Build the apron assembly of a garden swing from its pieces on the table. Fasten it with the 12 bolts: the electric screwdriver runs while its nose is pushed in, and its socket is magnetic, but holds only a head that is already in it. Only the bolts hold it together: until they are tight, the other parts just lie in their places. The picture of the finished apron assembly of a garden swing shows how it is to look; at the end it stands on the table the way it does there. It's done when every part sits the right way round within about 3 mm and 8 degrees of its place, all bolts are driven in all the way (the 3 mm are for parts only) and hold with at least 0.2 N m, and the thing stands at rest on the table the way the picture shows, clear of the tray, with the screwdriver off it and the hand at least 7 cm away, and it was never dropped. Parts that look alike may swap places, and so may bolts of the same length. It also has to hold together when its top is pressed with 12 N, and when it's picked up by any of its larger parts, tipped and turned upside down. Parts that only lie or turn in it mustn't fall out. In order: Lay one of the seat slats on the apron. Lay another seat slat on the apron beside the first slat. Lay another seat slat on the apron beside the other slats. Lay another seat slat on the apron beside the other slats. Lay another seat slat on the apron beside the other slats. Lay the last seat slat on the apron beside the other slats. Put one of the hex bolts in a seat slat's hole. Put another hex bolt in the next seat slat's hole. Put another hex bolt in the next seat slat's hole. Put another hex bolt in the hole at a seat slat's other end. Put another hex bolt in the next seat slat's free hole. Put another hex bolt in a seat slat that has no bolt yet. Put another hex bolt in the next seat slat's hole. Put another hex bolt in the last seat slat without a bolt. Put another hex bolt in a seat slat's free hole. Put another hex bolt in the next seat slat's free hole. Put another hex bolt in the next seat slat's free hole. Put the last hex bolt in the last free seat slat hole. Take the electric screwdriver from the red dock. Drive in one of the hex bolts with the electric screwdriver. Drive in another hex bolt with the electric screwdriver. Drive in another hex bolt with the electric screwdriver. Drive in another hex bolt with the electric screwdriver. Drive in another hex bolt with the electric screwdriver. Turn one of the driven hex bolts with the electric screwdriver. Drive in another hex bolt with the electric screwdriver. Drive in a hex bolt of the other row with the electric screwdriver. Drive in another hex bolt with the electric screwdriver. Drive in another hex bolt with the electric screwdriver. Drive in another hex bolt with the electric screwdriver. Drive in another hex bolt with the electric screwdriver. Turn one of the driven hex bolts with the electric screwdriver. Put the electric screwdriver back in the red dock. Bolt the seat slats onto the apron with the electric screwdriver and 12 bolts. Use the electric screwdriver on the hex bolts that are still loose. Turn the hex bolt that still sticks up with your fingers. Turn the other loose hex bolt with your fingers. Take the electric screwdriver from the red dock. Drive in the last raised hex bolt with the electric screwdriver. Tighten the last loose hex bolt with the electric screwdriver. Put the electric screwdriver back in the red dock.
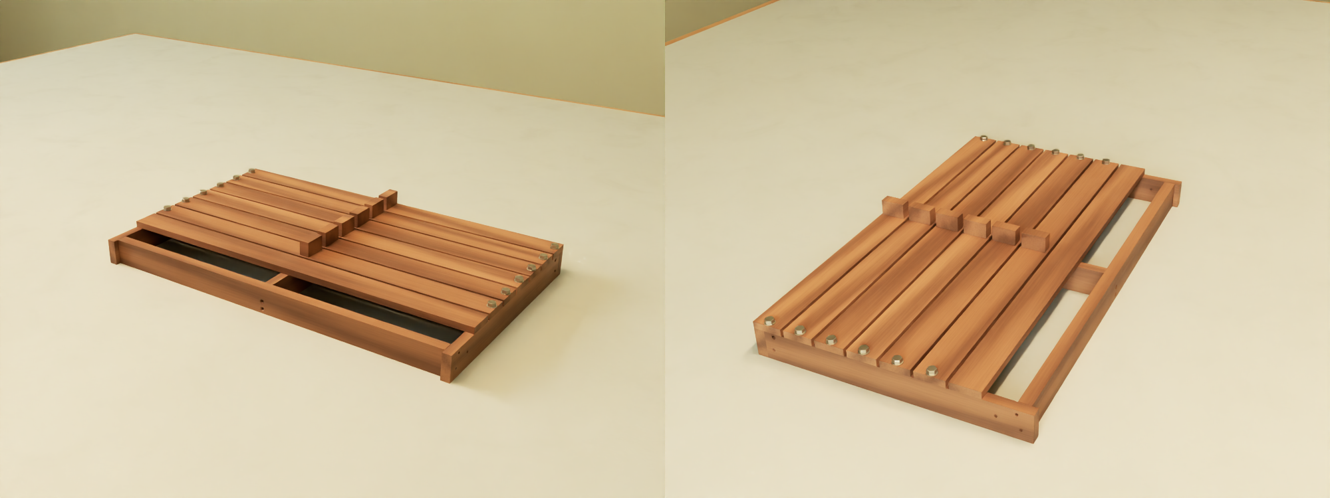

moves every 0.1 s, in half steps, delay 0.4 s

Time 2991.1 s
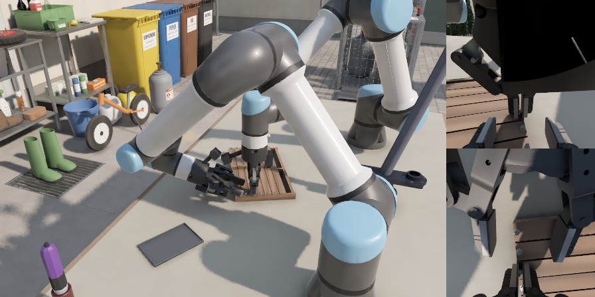C528 R521663489500600501503499600004 L512661490593534489488500401054

L511500499500492500500
L511502499500492500500
L511502499500494500500
L511502499500494500500
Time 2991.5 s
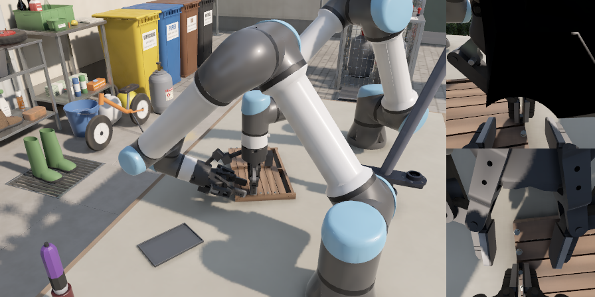C528 R521663489500600501504499600004 L514661490594534493492500400054

L510500497500494500500
L511502496500494500500
L511502499500492500500
L511500499500492500500
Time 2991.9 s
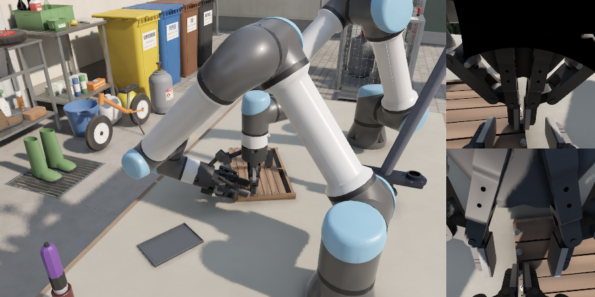C528 R521663489500600501503499600004 L517662489594534498497500400054

L506500499
hold
hold
hold
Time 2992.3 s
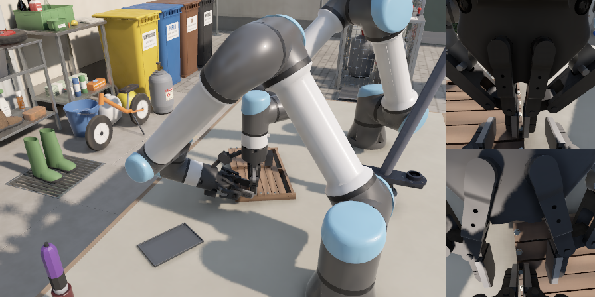C528 R521663489500600501503499600004 L519662489594533503503500400054

hold
hold
hold
hold
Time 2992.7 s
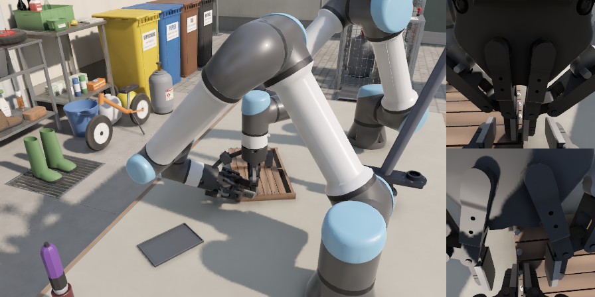C528 R521663489500600501503499600004 L519662489594534503503500400054

hold
hold
L500500500500500500460
L500500500500500500460
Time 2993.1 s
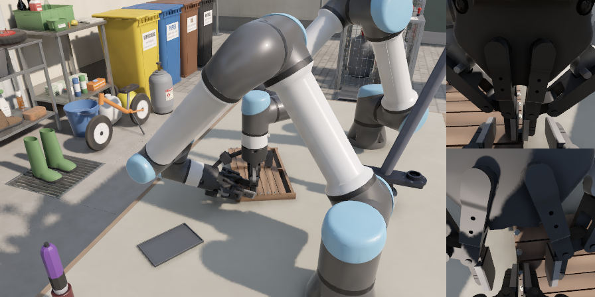C528 R521663489500600501503499600004 L519662489594534503503500400054

L501500502500500500460
L502500499500500500468
hold
hold
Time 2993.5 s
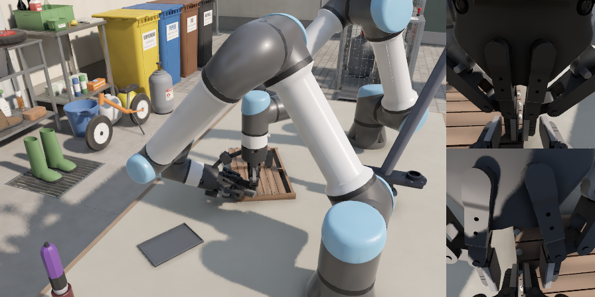C528 R521663489500600501504499600004 L519662489594534503503500400031

hold
hold
hold
hold
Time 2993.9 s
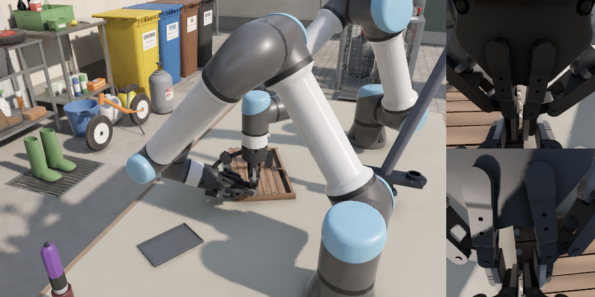C528 R521663489500600501503499600004 L519662489594534503503500400030

hold
hold
hold
hold
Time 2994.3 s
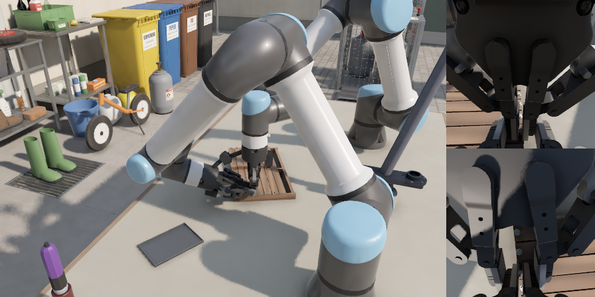C528 R521663489500600501503499600004 L519662489594534503503500400030

hold
hold
hold
hold
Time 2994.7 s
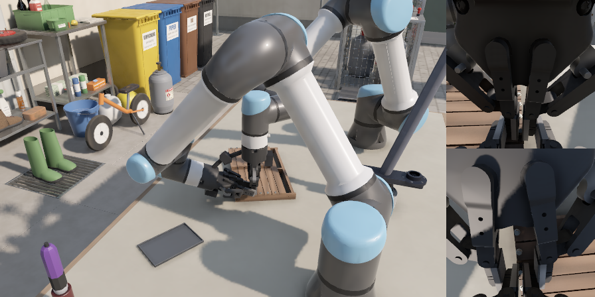C528 R521663489500600501503499600004 L519662489594534503503500400030

hold
hold
hold
hold
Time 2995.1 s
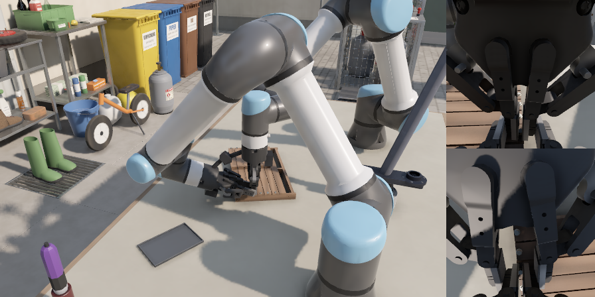C528 R521663489500600501503499600004 L519662489594534503503500400030

hold
hold
hold
hold
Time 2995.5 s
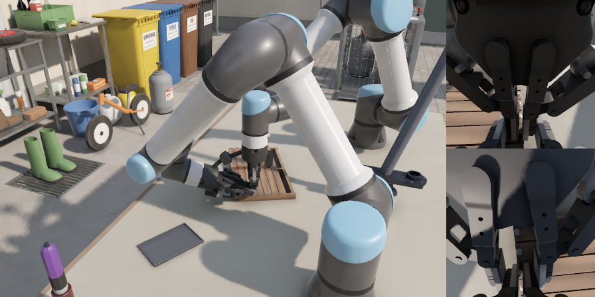C528 R521663489500600501503499600004 L519662489594534503503500400030

hold
hold
hold
hold
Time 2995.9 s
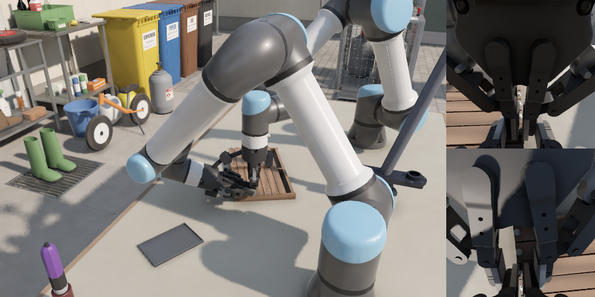C528 R521663489500600501503499600004 L519662489594534503503500400030

hold
hold
hold
hold
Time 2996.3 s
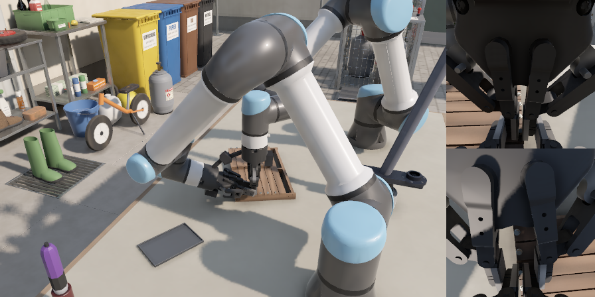C528 R521663489500600501503499600004 L519662489594534503503500400030

hold
hold
hold
hold
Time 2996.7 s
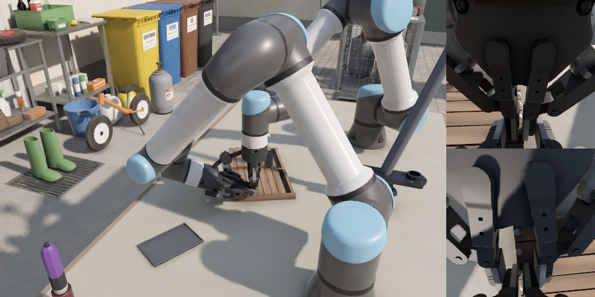C528 R521663489500600501503499600004 L519662489594534503503500400030

hold
hold
hold
hold
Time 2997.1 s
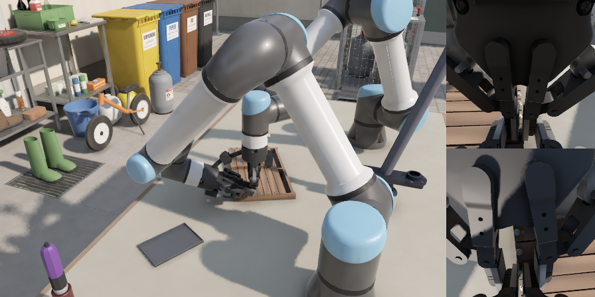C528 R521663489500600501503499600004 L519662489594534503503500400030

hold
hold
hold
hold
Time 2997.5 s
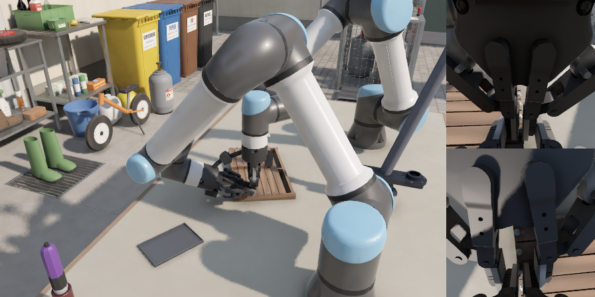C528 R521663489500600501503499600004 L519662489594534503503500400030

hold
hold
hold
hold
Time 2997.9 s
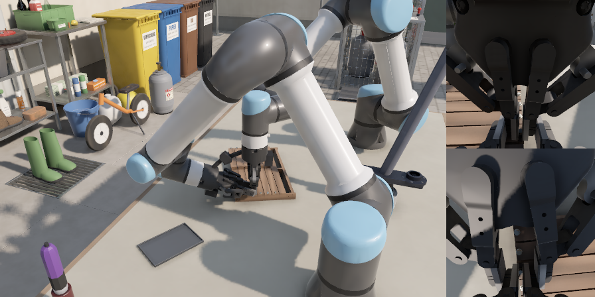C528 R521663489500600501504499600004 L519662489594534503503500400030

hold
hold
hold
hold
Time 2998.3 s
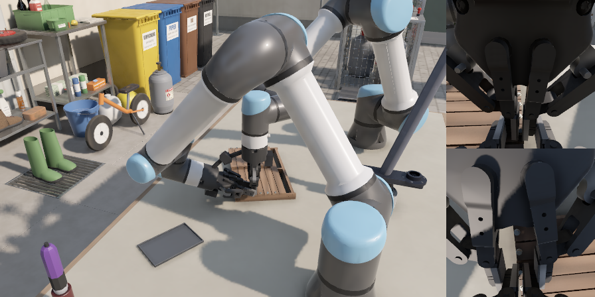C528 R521663489500600501503499600004 L519662489594534503503500400030

hold
hold
hold
hold
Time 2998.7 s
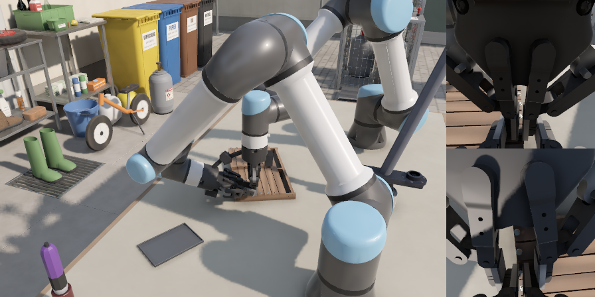C528 R521663489500600501503499600004 L519662489594534503503500400030

hold
hold
hold
hold
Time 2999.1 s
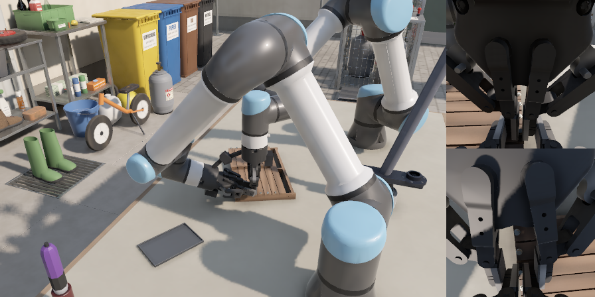C528 R521663489500600501503499600004 L519662489594534503503500400030

hold
hold
hold
hold
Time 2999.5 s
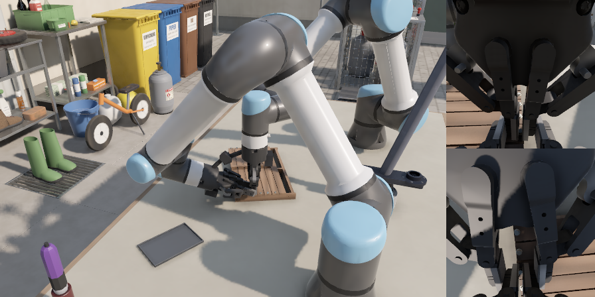C528 R521663489500600501503499600004 L519662489594534503503500400030

R500536500500498500500
R500536500500494500500
R500538500500492500500
R500538500500490500500
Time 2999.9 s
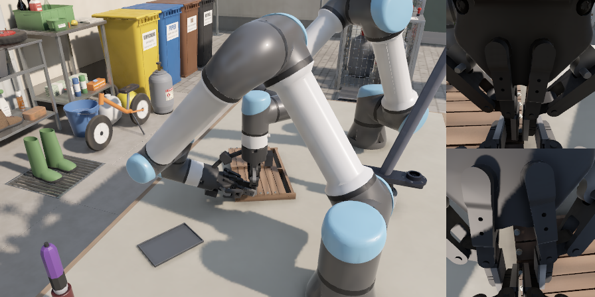C528 R521663489500600501504499600004 L519662489594534503503500400030

R500538500500490500500
R500538500500490500500
R500538500500490500500
hold
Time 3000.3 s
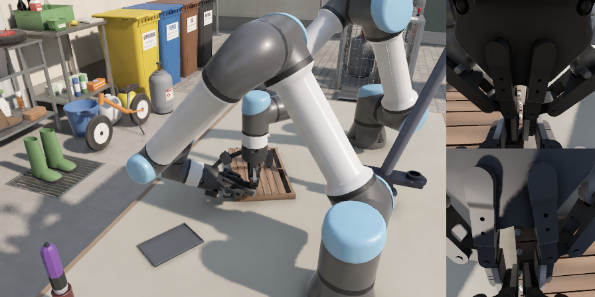C528 R521663489500600501500499600004 L519662489594534504504500400030

hold
hold
hold
hold
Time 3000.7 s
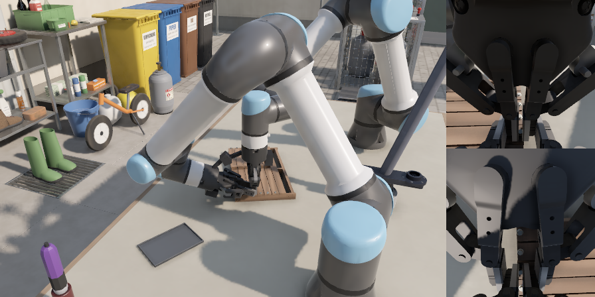C528 R521663489500600501496499600004 L519662489594534504504500400030

hold
hold
hold
hold
